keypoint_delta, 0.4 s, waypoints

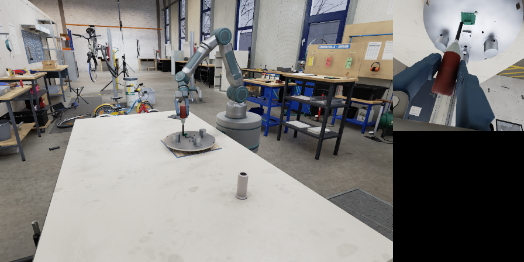R -59 351 1307, 13 77 -63, 98 1 20, 37. Base. Camera 530, 0 33 94, 100 -1 0

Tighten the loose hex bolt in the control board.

R500499500509500503491500499 B500500500
